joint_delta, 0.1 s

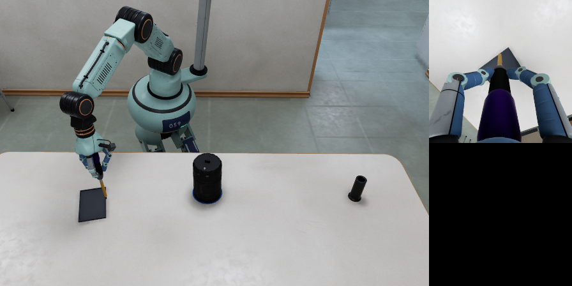R joints 55 32 78 18 60 23, 362 -462 191, 15 0 -99, 9 -100 1, 21, tips 0 -20 146, 15 10 146, -16 9 146. Torso joints 205. Base. Camera 1317 -610 1109, -63 40 -66, 53 85 1

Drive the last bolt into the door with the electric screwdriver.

R469541408426585574503t499532480i465478469m536476466 B500500500
